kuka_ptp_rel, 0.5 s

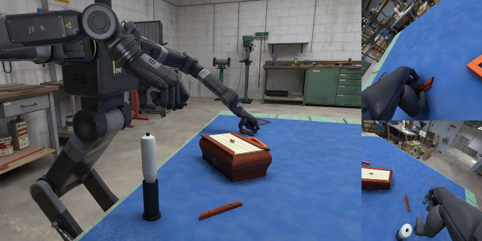R joints 99 92 -91 122 93 -56 25, 388 -336 276, -5 26 -97, 99 17 0, 20, tips 17 22 107, 17 71 108, 6 43 74, -10 40 66, -21 39 60. L joints 61 68 -94 84 36 -40 79, 483 490 -5, 0 0 -100, -87 -49 0, 8, tips 17 -31 106, 18 -63 107, 6 -45 63, -10 -43 56, -22 -42 51. Torso joints 310. Base. Camera 639 -885 401, -35 91 -24, 93 36 -1

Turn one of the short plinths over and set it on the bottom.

R: GRIP(20.7)
L: PTP_REL {A1 -0.68, A2 0.26, A3 1.32, A4 0.28, A5 0.27, A6 -0.40, A7 -0.79}
L: GRIP(0.0)
SET_base({forward 0.0, left 0.1, turn_left -0.05})
